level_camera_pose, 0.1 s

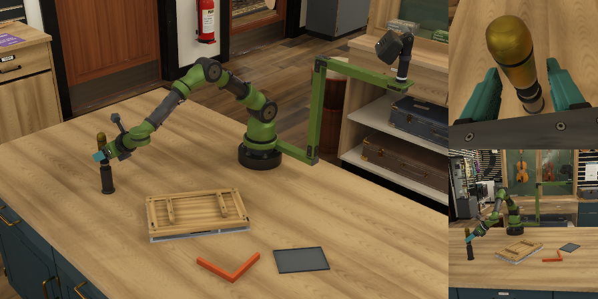R -400 898 1530, -66 57 49, 59 -1 80, 55. Camera 1051, 0 50 87, 100 0 0
R400725632434557549559499580055

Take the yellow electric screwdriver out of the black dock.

R400726633428557540548499588051
